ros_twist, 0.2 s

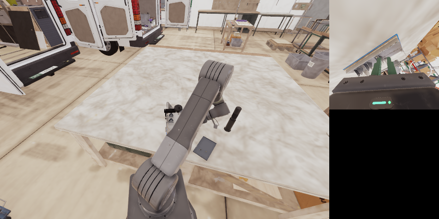R 474 -272 64, 21 76 -62, -80 50 34, 16. Base. Camera -86 -13 736, 73 -10 -68, -13 -99 0

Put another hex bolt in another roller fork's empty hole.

twist: {linear: {x: -0.060, y: -0.005, z: 0.012}, angular: {x: 0.15, y: 0.63, z: -0.65}}
gripper: {position: 0.016}
cmd_vel: {linear: {x: 0.000, y: 0.000}, angular: {z: 0.00}}
